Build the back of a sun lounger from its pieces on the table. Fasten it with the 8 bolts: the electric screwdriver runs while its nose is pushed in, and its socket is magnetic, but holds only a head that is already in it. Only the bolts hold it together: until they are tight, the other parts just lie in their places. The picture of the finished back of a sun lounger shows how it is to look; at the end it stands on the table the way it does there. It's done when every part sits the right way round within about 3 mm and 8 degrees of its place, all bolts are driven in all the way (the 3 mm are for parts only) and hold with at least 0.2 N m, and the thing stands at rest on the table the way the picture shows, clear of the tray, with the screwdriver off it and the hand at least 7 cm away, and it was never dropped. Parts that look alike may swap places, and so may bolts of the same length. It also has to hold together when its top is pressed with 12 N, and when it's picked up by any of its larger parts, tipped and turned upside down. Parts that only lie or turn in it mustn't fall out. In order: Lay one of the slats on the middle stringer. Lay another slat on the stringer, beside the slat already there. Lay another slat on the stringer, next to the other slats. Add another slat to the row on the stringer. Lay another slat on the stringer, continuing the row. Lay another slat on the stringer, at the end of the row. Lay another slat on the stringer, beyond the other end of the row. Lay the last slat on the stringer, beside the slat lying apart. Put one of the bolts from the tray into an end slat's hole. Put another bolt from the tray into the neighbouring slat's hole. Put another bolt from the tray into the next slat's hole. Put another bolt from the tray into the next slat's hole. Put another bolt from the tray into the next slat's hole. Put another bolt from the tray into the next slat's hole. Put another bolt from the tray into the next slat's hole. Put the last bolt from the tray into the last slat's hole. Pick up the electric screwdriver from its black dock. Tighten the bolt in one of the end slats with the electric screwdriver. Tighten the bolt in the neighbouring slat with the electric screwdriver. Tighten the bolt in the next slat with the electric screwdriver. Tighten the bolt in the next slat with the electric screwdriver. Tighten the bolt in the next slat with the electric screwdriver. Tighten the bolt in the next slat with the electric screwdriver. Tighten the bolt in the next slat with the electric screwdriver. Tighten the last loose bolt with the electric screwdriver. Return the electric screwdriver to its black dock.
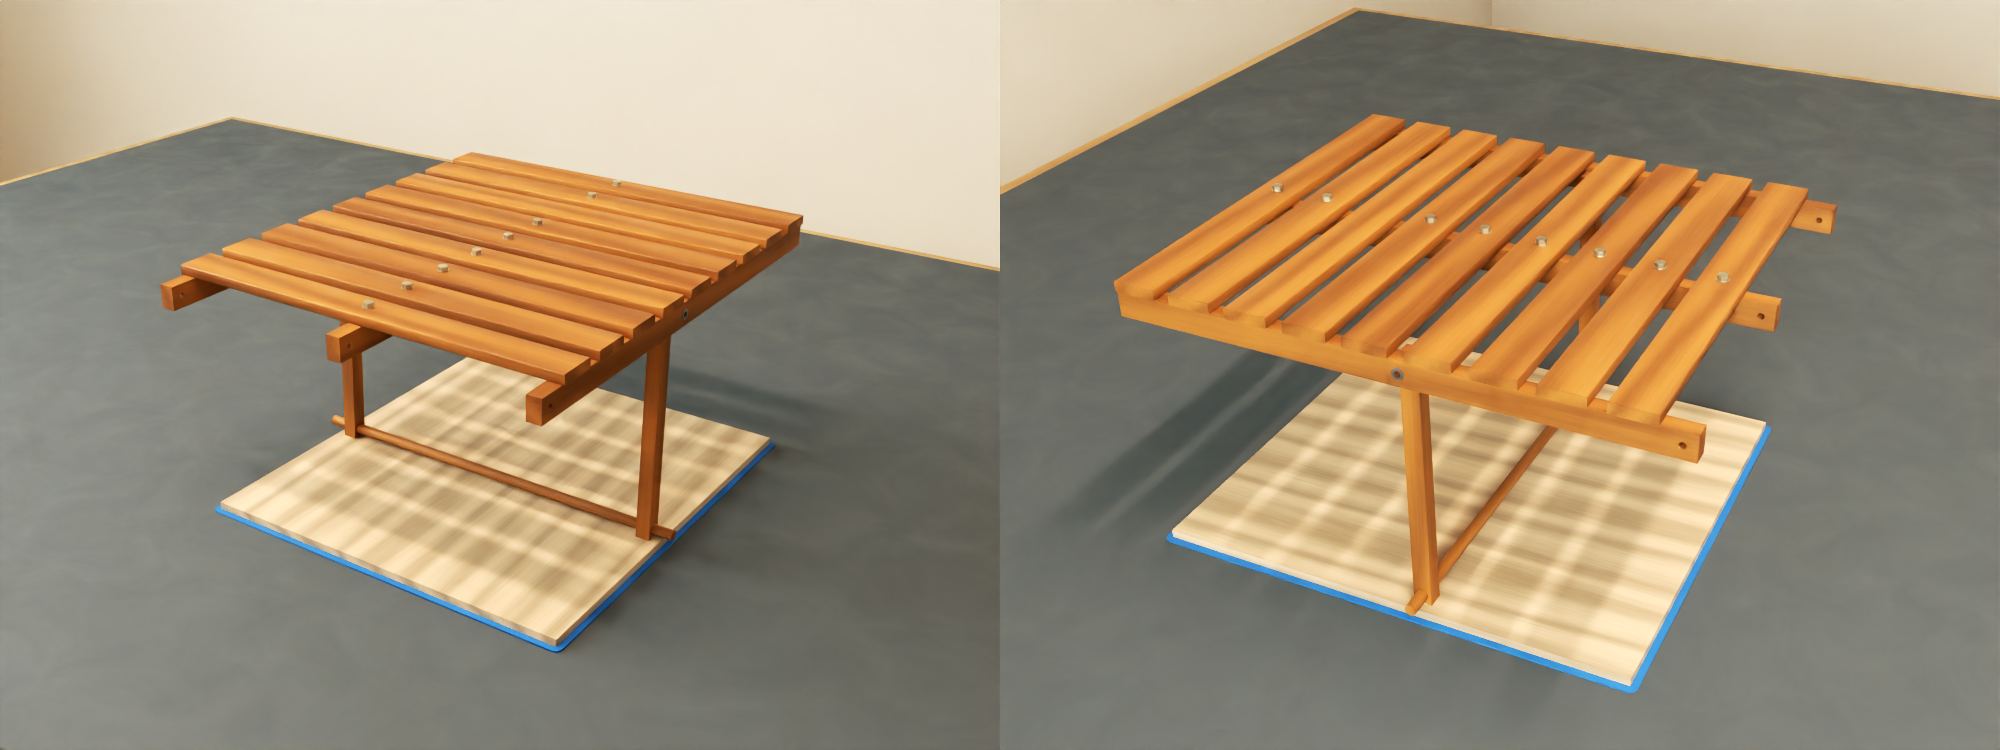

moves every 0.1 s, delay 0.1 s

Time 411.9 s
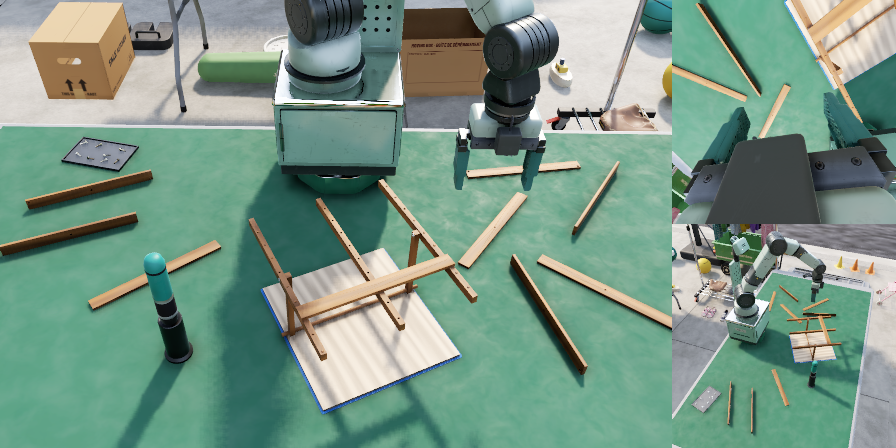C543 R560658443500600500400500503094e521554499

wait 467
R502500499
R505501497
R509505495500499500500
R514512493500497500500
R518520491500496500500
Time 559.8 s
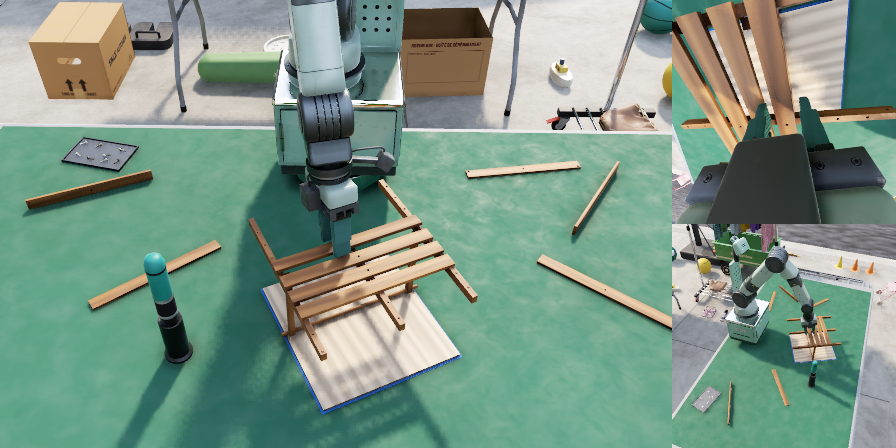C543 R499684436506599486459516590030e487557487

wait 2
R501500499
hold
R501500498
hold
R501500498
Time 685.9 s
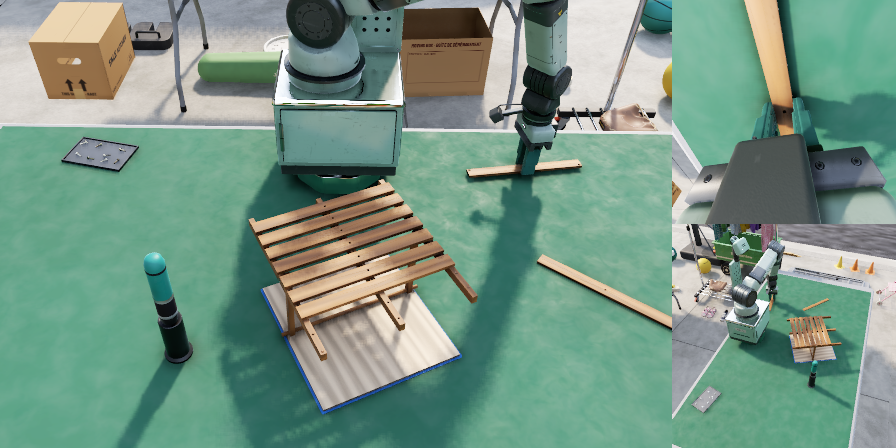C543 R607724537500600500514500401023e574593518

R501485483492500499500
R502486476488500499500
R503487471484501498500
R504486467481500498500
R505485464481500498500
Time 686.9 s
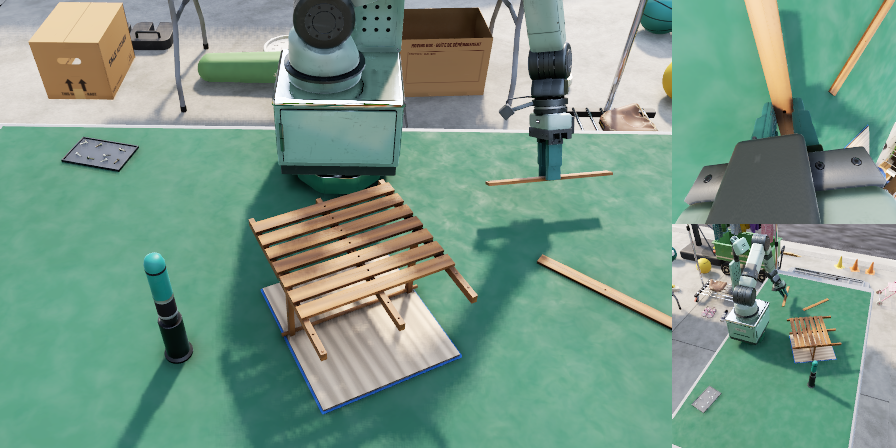C543 R610707506507585448511448416023e573583542

R503472469480500497500
R502470470480500498500e499501516
R502468473481500498500
R502466474480500498500
R502465478480500498500
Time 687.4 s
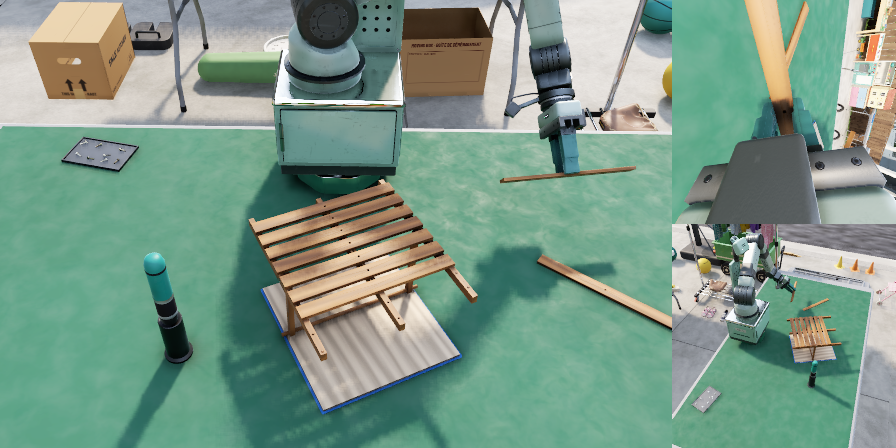C543 R612691491511561422508421439023e572583552

R501465481480500497500
R501464483481500497500e499502510
R501463485480500498500e500501503
R502463487480500498500e501501500
R501464490480500497500e502503501
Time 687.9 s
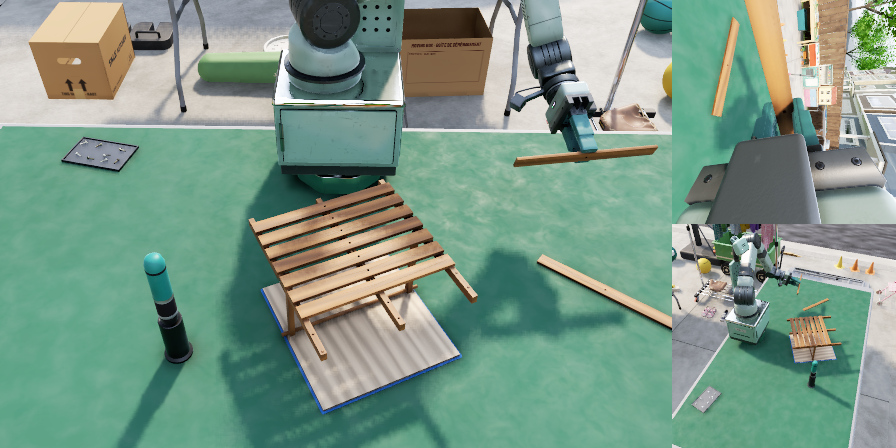C543 R613672482513530406504405470023e571583557

R501463494480500497500e501501499
R501461497481500498500e500500499
R501460500480500498500e500501500
R501461503480500497500e501502500
R500463505480500497500e502503500
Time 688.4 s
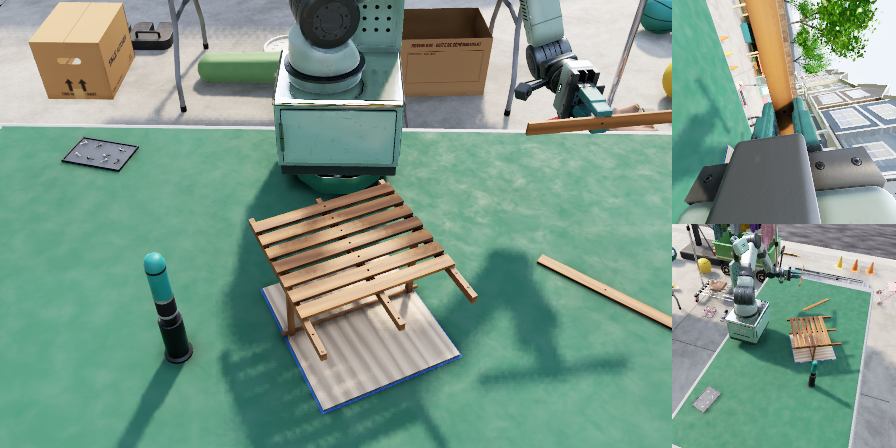C543 R613650480513492401499400508023e571584557

R500463506481500498500
R500467507483500498500e501502500
R500473508485500498500
R499481505489500498500
R500488504493500499515
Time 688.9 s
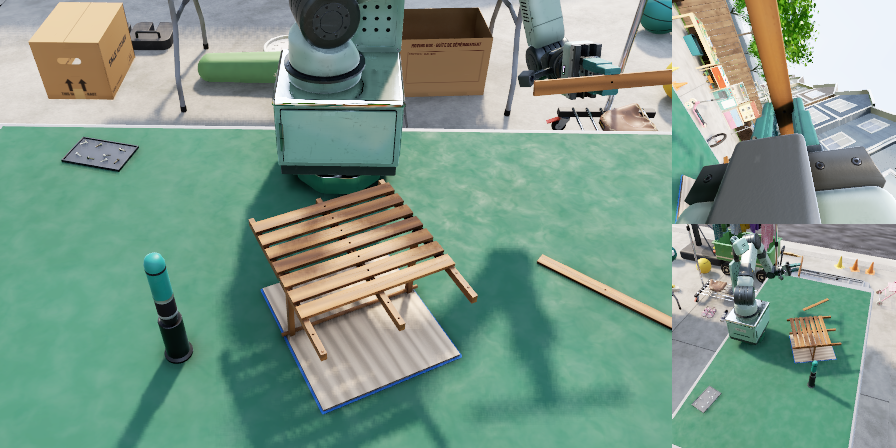C543 R613635483513464408495407536023e572585558

R500494502496500500506
hold
hold
hold
hold
R500500500500501500471
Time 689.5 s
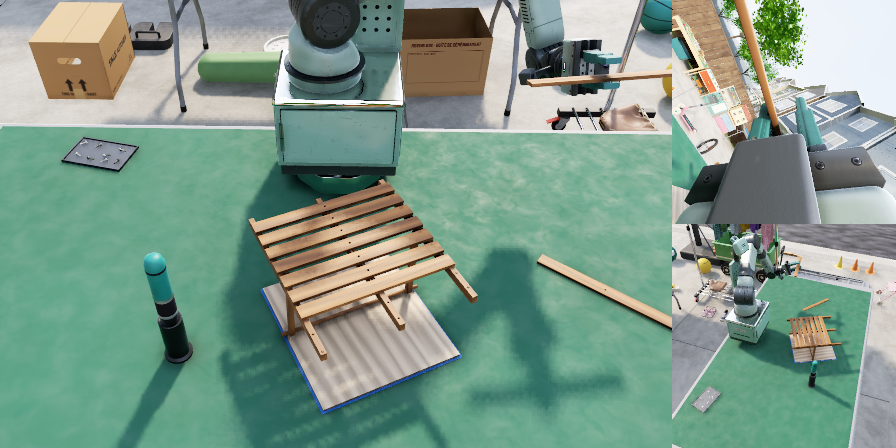C543 R613633484513461409495408539029e572585559

hold
hold
hold
hold
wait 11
R500500499501500500500
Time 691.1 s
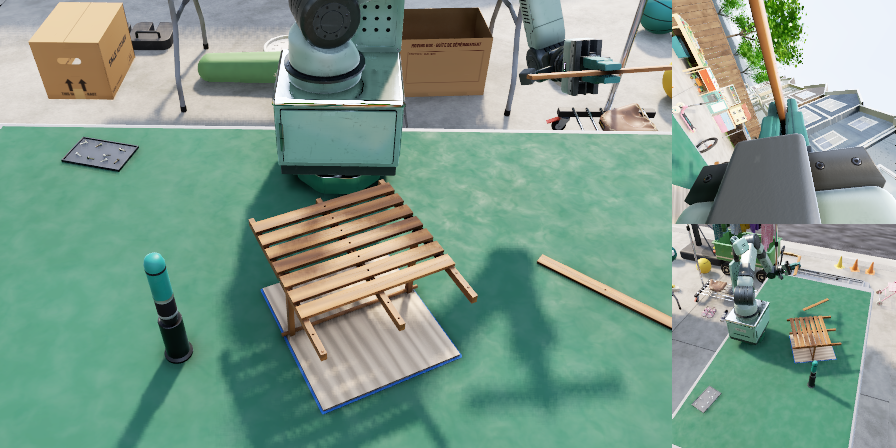C543 R613633484512461409495408539009e572585559

R500504498503500500500
R500509497505500500500
R500517496508500501500
R500524496512499502500
R501531497516499502500
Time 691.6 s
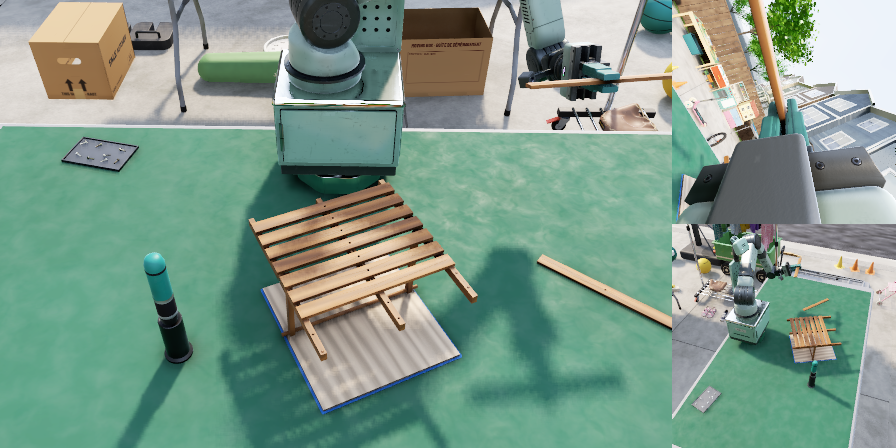C543 R613638482512469406496405530009e572585557

R501536498519500502500
R500538499520501502500
R500540501520500503500
R499540505519500503500
R498541510520500502500
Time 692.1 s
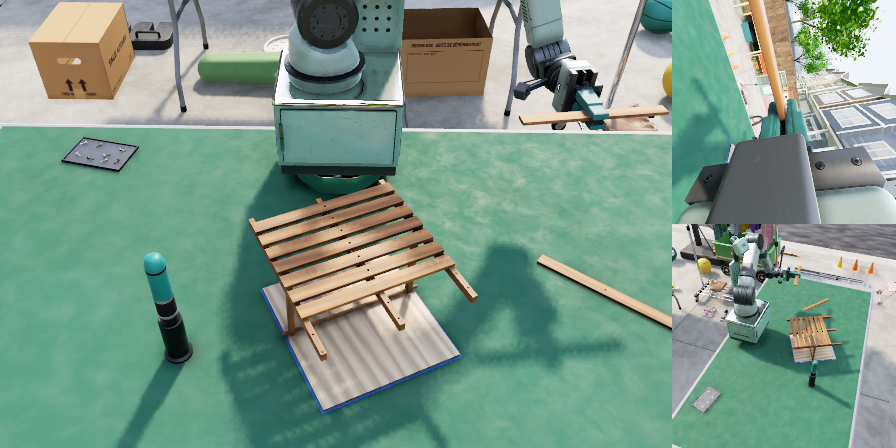C543 R613658482513503401501400497009e572583552

R498542514520500502500
R499542518520500502500
R498542523519500503500
R498544527520500503500
R497542530520500503500
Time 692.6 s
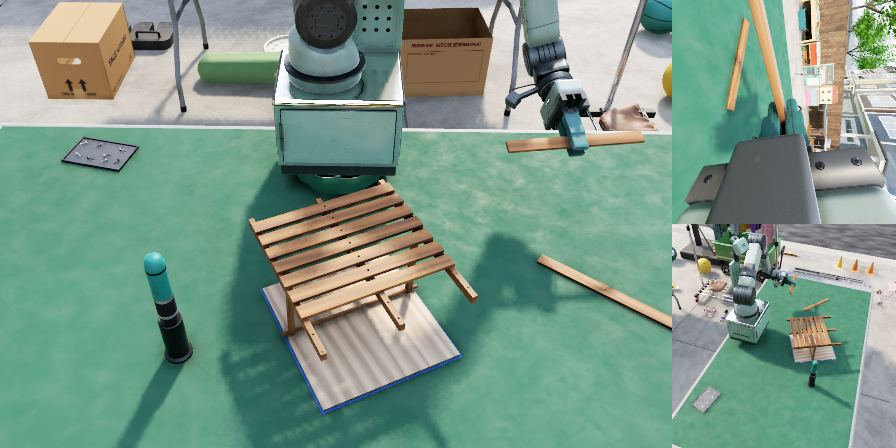C543 R612680491512537408505407463009e572583548

R496540534520500502500
R495538536520500502500
R494536538519500502500
R495535541519500502500
R495534544518500503500
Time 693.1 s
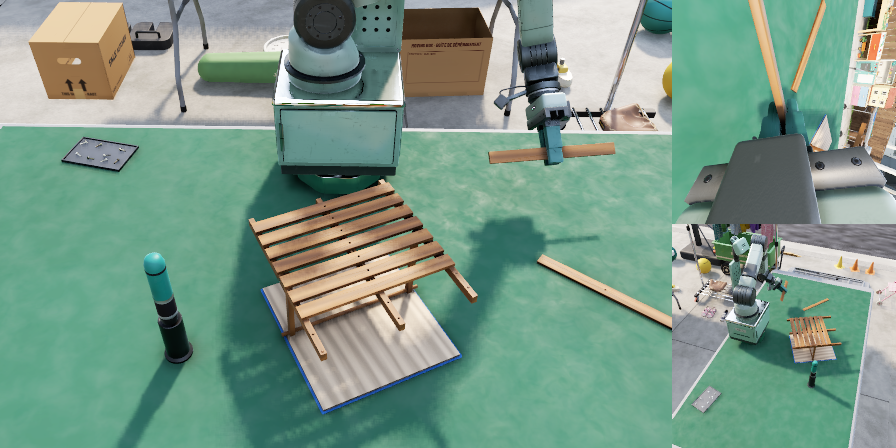C543 R610702512510569429509428431009e574586545

R495532543517500503500
R495529541516500502500
R497526535514500501500
R498521525510500501500
R499519516506500501500
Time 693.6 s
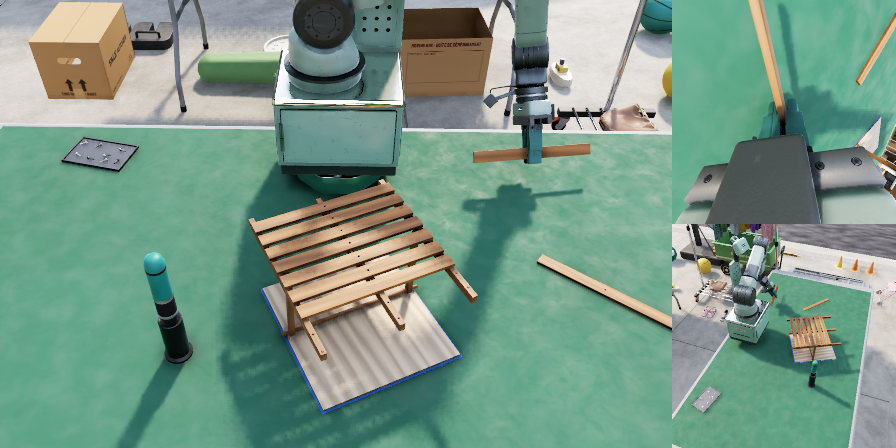C543 R608715530507585447511447416009e576590544

R499516508503500500500
R499513503
R499510501
R500508500
R500504500500500500515
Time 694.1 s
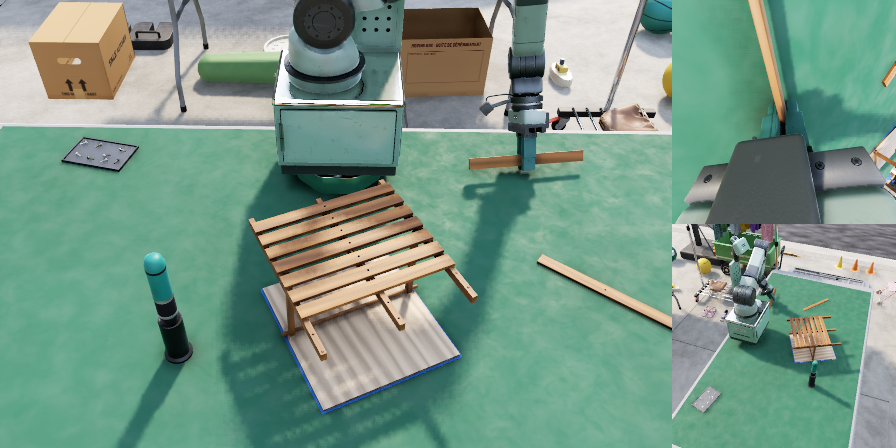C543 R607723534507587451511450414009e579596545

R500502500500500500506
hold
hold
hold
hold
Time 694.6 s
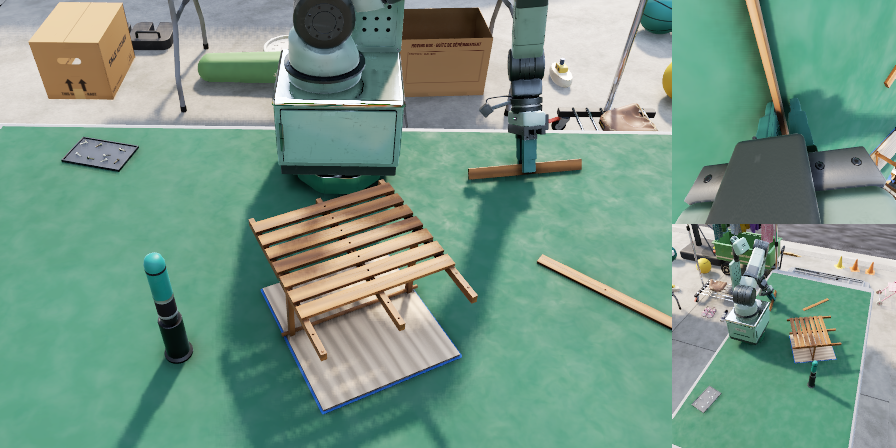C543 R607723534507587451511450414015e579596545

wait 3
R500500501
R500500503
R499500506
R498500508
R498500509
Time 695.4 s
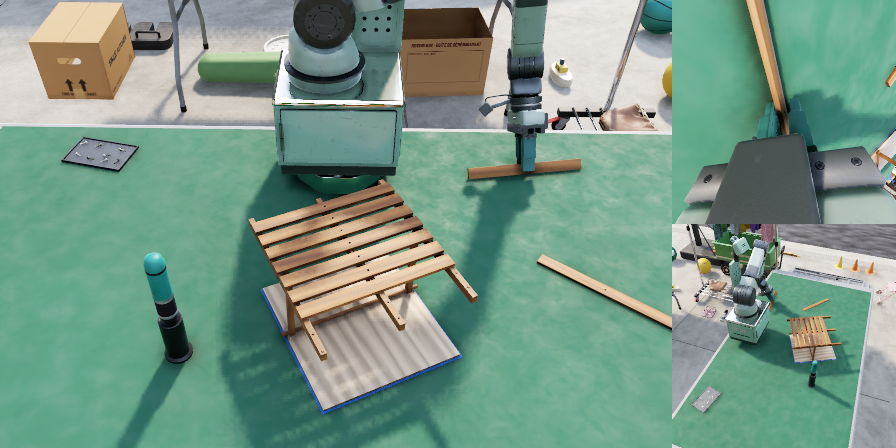C543 R607723535507587451511450414015e579597546

R498500509
R499496507
R500492504501500500522
R502491502504500501500
R503492500507500501500
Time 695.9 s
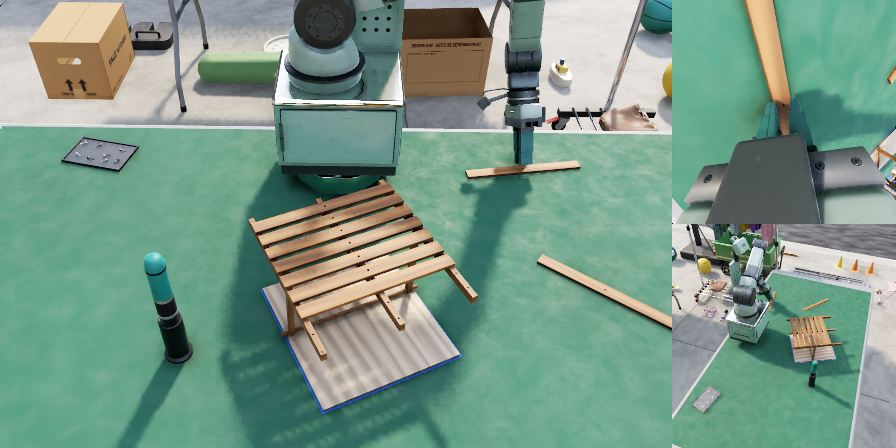C543 R606721539506588453511452413021e578594546

R505494498512500502500
R506498499516500502500
R507499499518500502500
R507500500518500502500
R507499499518500502500
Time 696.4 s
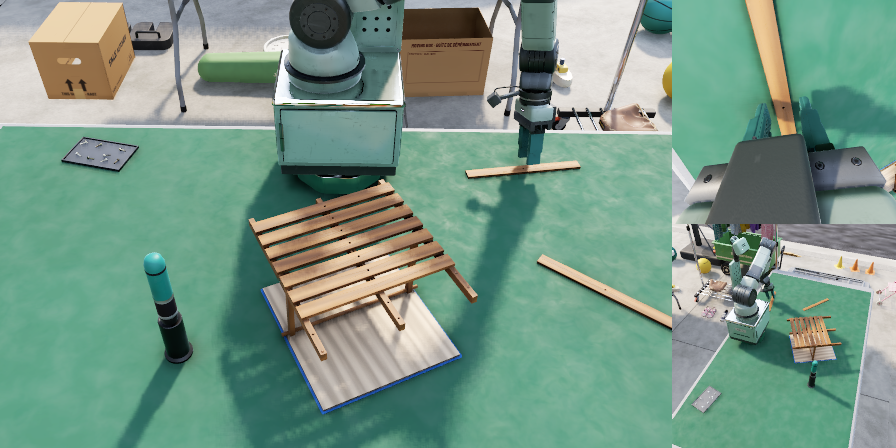C543 R610719538503597478513478403037e576591528

R506499499518500502500
R505499498515500502500
R504500499510500501500
R502500500506500501500
hold
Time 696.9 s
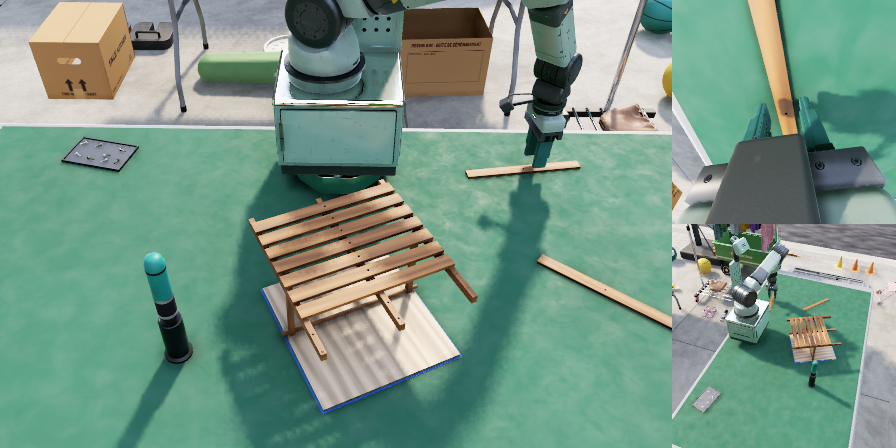C543 R612719538500600500513500401037e572595510

hold
hold
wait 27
R500502500
R500504500
R500506501
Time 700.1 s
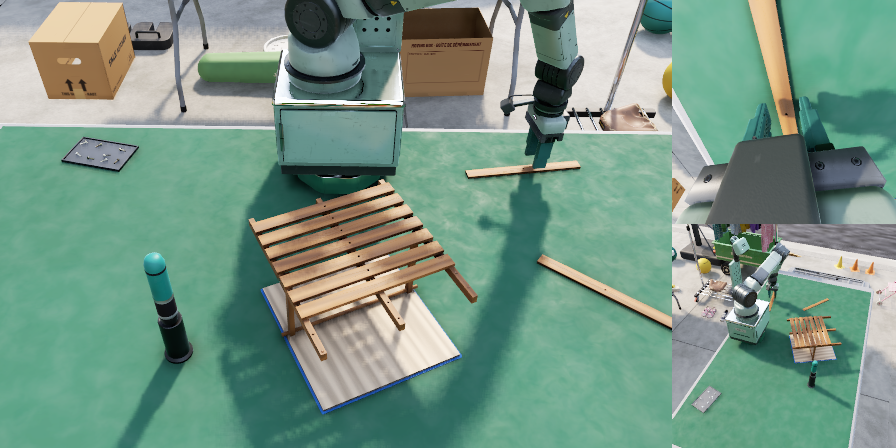C543 R612720538500600500513500401037e572595509

R500508502
R500509501
R500509500
R500507500
R500505500
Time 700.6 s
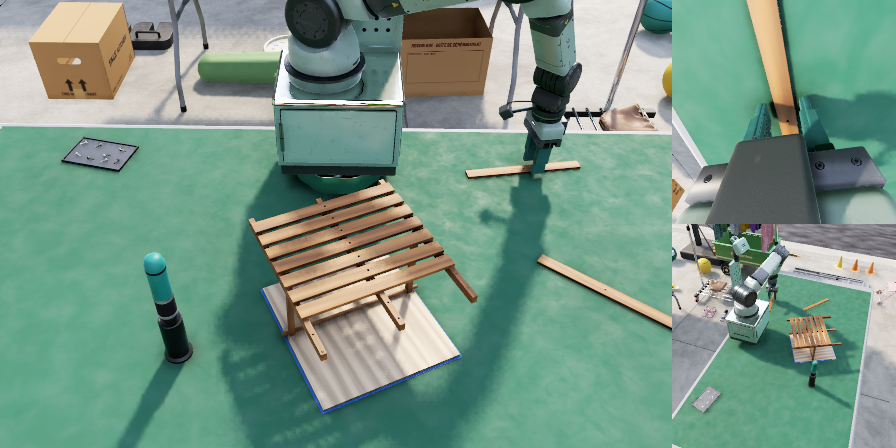C543 R612724538500600500513500401037e574598510

R500504500
hold
R500501500
hold
R500500500500500500462
hold
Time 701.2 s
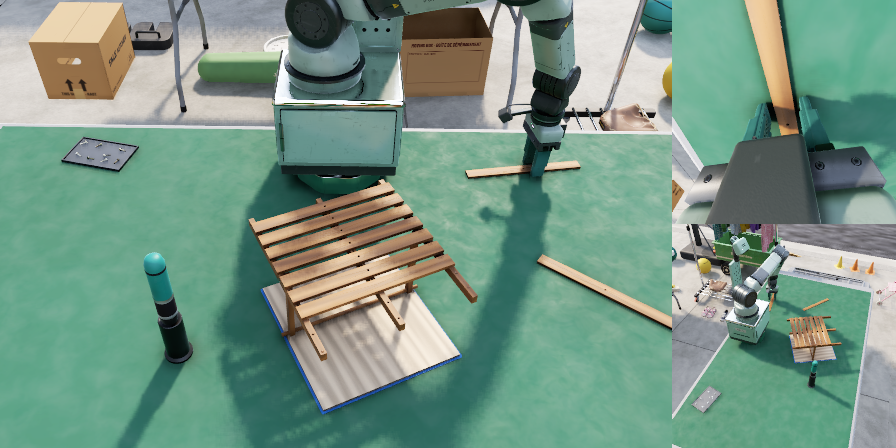C543 R612725538500600500513500401037e575599511

hold
hold
hold
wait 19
R500497499
R499493499
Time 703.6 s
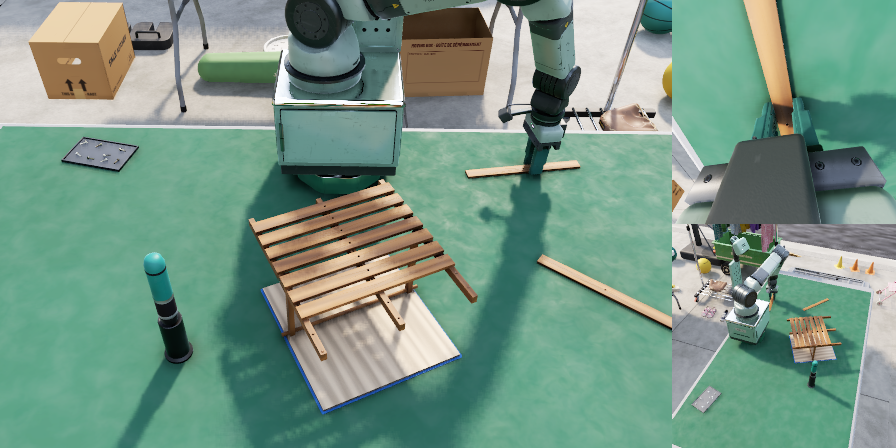C543 R612725538500600500513500401023e575599511

R497484496
R495476492500499500500
R493468484
R490464477501498500500
R487464469501498501500
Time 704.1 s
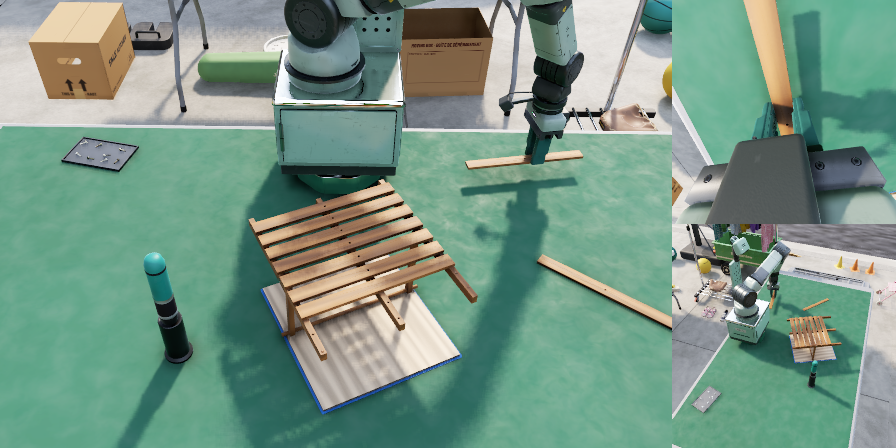C543 R610713533500600500514500401023e570591507

R485468466502498501500
R483471462502497501500
R481472459501497500500e462483469
R479474456501497500500
R476475454502497501500
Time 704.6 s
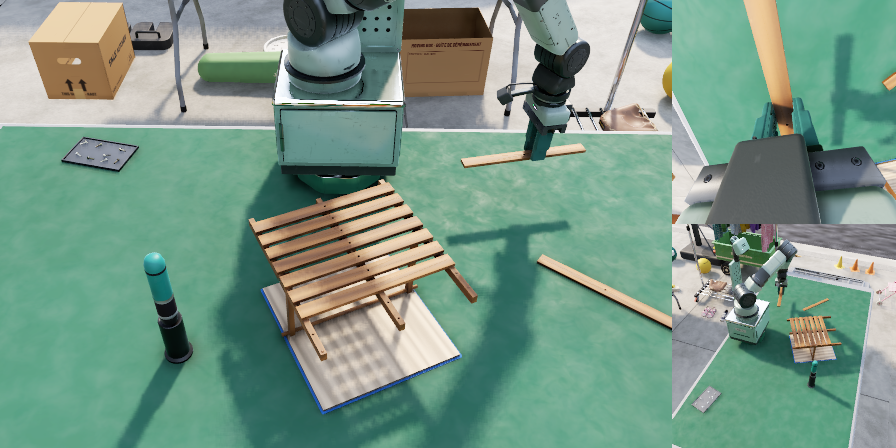C543 R601697514500600503519503402023e552579493

R475476453502497501500
R476477453501497501500
R476479455501498501500
R474481454501498501500
R472483453502497500500
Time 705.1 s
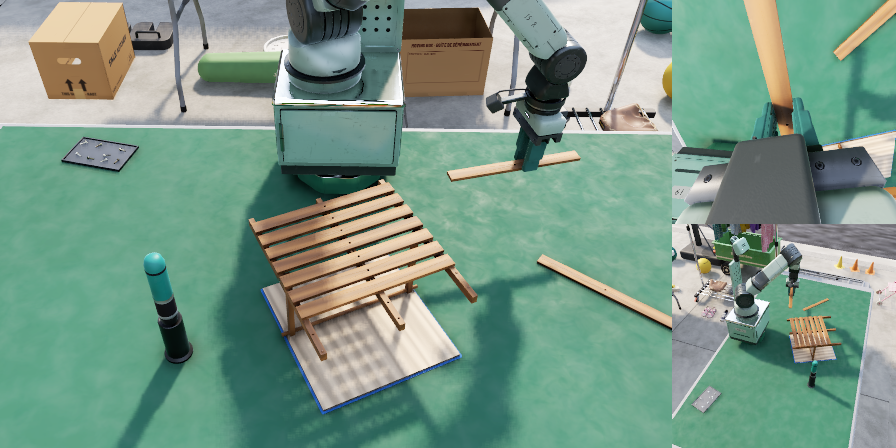C543 R588685490499600506524506403023e531573481

R473486454502497500500
R473487455501497501500
R472487456501497501500e467502489
R470488456501497501500
R470489458501498500500
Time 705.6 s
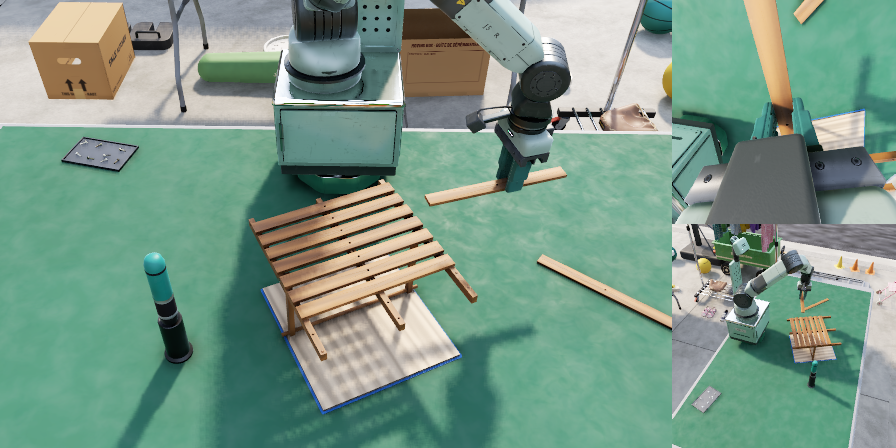C543 R574678466498600508529509405023e511571474

R470490458501498500500
R469491459501497501500
R468493460501497501500
R466493458501497501500e475510491
R466495459502497501500
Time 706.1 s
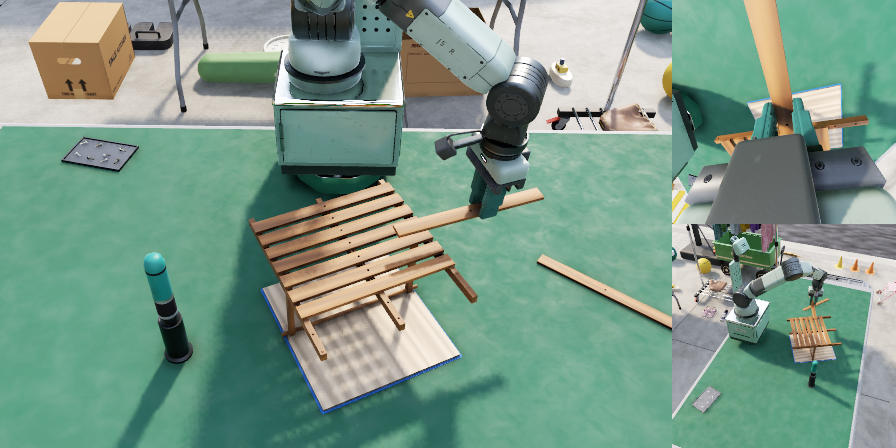C543 R556672441496599511534511407023e494575469

R465497458
R463500460501498501500
R462501463501497501500
R462506464501497501500
R462512463501497501500
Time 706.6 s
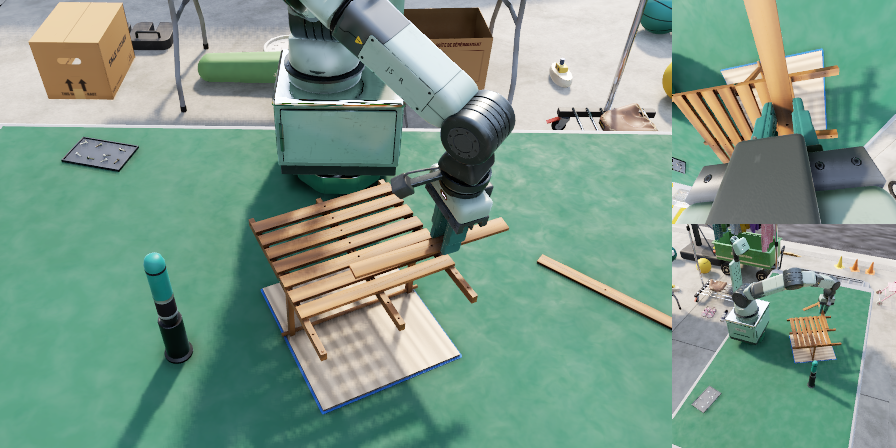C543 R539672423495599513538514409023e486580465

R468517468
R475518475500499500500
R482516483500499500500
R490512490
R495508495
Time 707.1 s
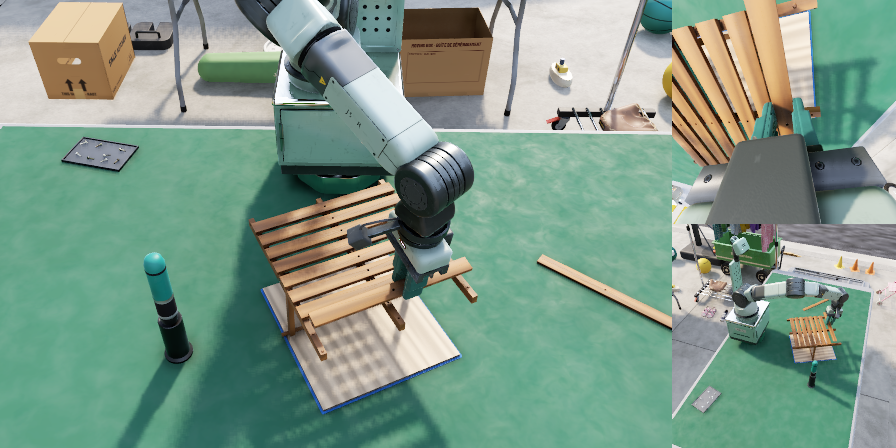C543 R525681409494599514541515410023e481591460

hold
hold
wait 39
R500501500
R500502500499500500500
R500504501
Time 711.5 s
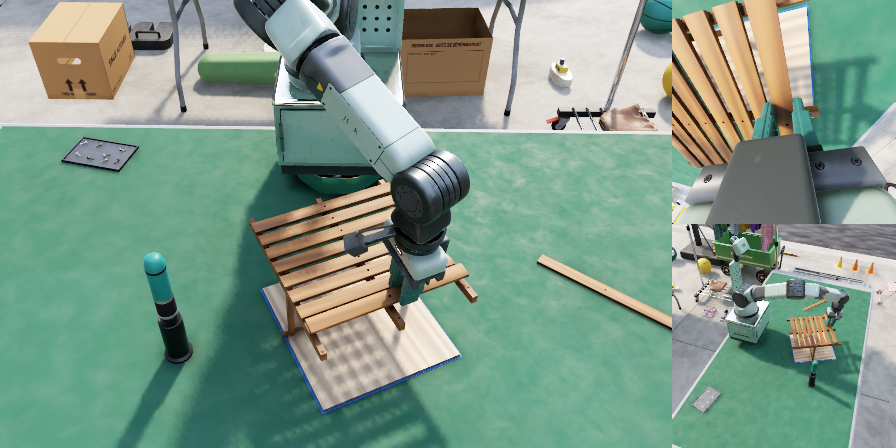C543 R524682408494599514541515410023e481592459

R499505501499500500500
R499505500
R500504500
R501503500
R501502500500500500514
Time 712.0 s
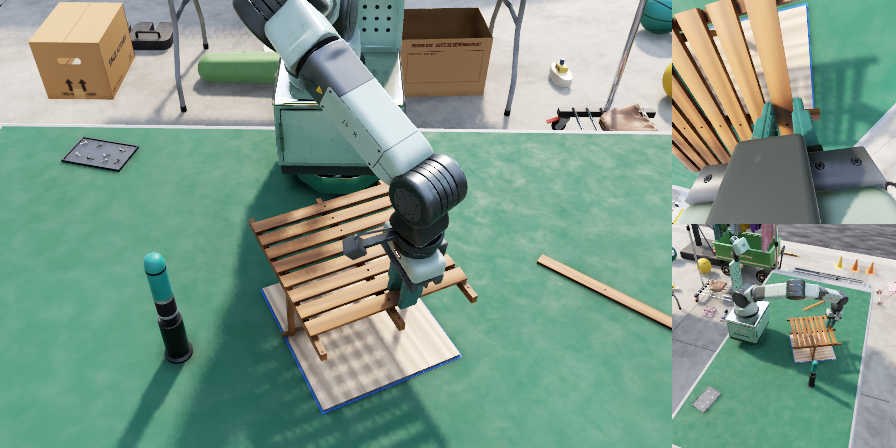C543 R524684409494599513541514410023e481592459

R500501500500500499507
hold
hold
hold
hold
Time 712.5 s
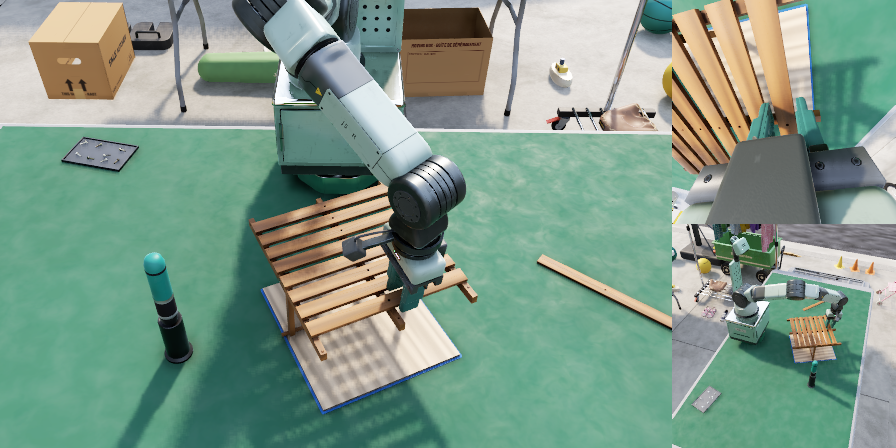C543 R524684409495599513541514410030e480593459

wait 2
R500499501
hold
R500500501
R500500501e497501500
R500500502
R499500502
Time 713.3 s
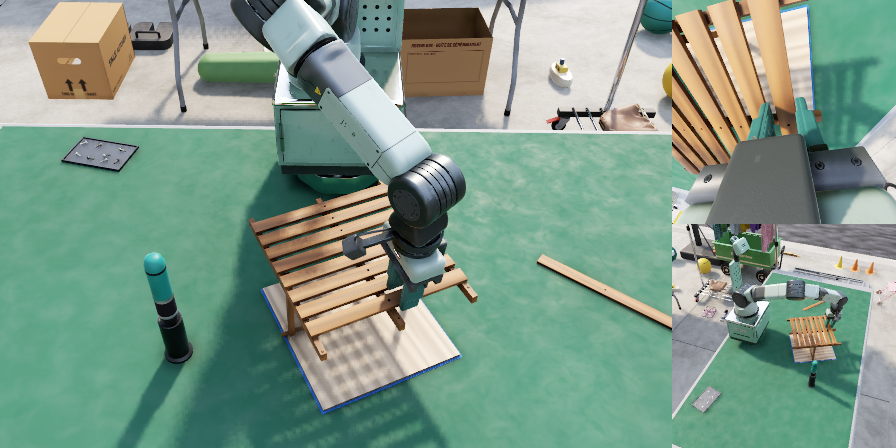C543 R524684409495599513541514410030e480592459

R499499502
R499499502
hold
R500500499
R501500498
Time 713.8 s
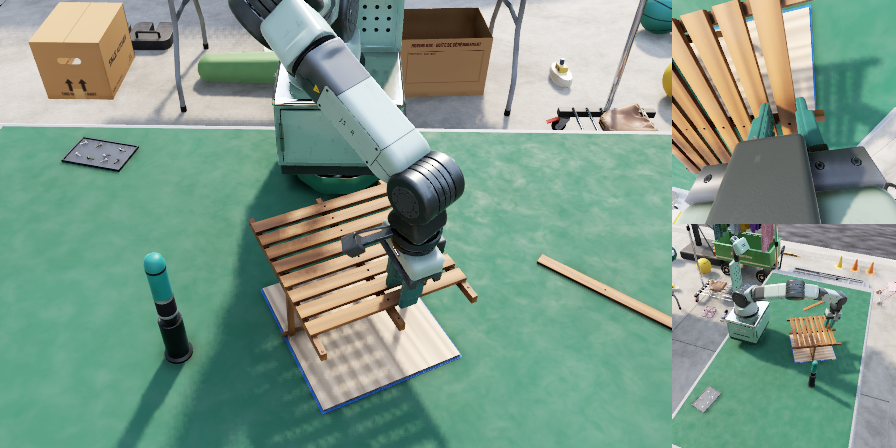C543 R524684410495599513541514410030e479592460

R501500498
hold
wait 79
R500499500
R501496500
R504491501500501500500
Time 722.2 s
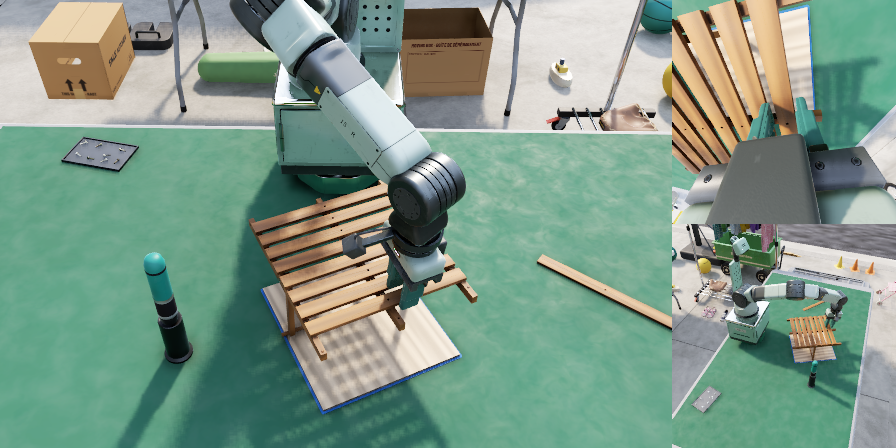C543 R524684409495599513541514410030e480592459

R511485503499502500500
R520481504499504500500
R530482505499507500500
R539486506499510500508
R546492509499512500500
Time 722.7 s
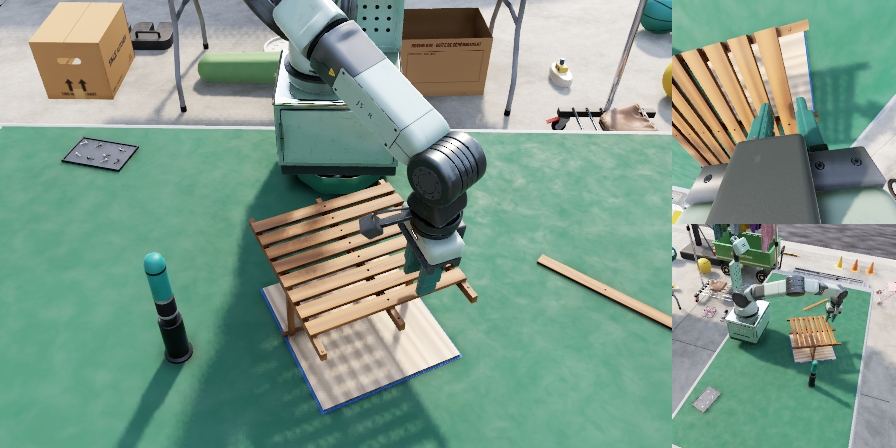C543 R532676411496599512535513407030e484588461

R550498512499514499500e528500498
R550504514498514499500
R549509515498515500500
R549511515498515500500
R550513515498515500500
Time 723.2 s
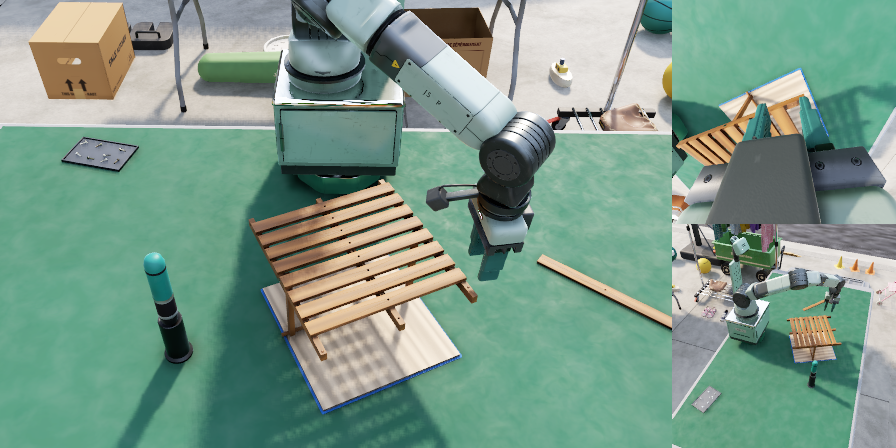C543 R557676417499600510512510401038e500588461

R546515513498514500500e531511499
R547517513498514499500
R548519514498515500500
R547521514498515500500
R546524514498514500500
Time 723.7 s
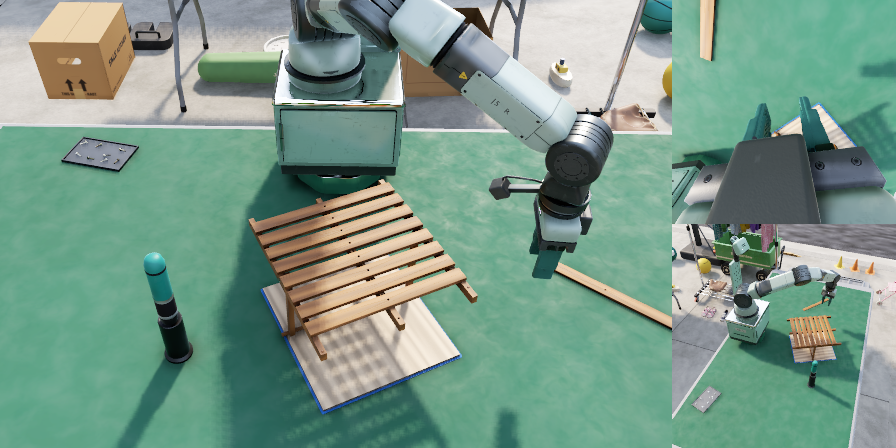C543 R582684425501600507485507401038e518593461

R544528514498514500500
R541528514498514500500
R540528515498515500500
R540527516498515501500
R540528517498514501500
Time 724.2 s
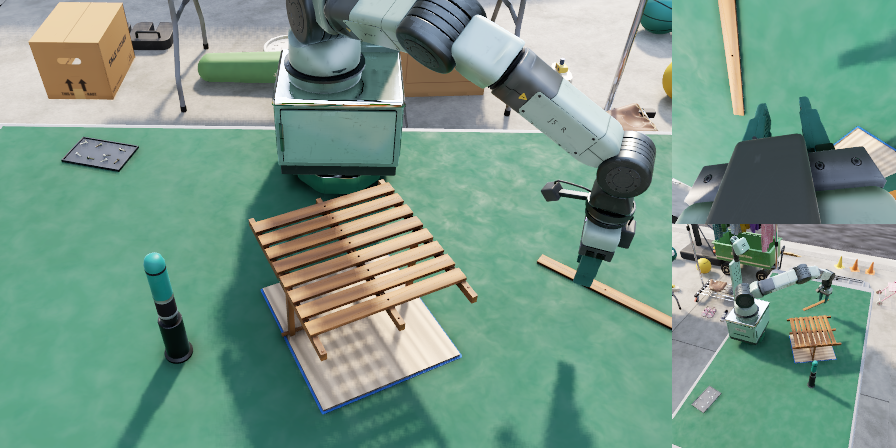C543 R607700433501600503457503410038e543608467

R541531517498514501500
R536531515498512500500
R530528513499509500500
R522523509499507500500
R515517506
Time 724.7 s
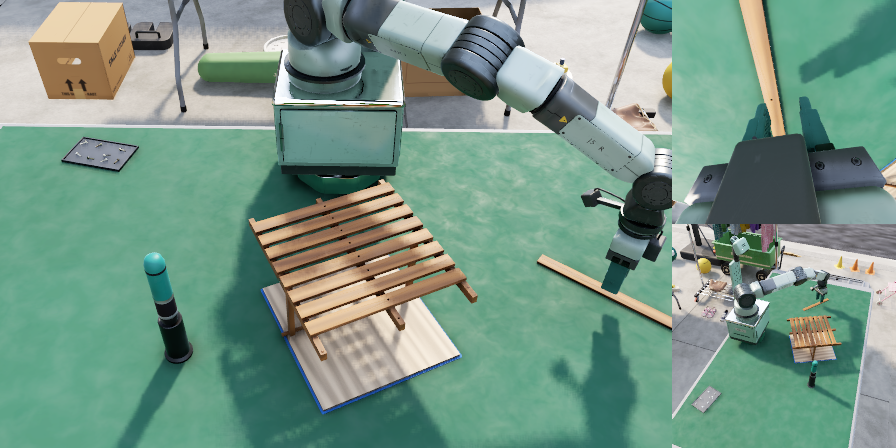C543 R624714441500600501439501420038e557623475

R508511504499502500500
hold
R501501500500500500500
R500500499
hold
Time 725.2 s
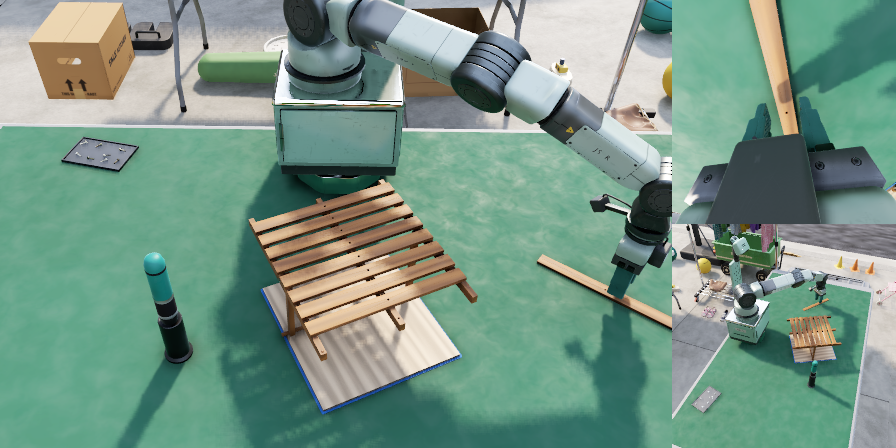C543 R628719443500600500436500423038e561630479

hold
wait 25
R500501500
R500503500
R501506500
R500509500
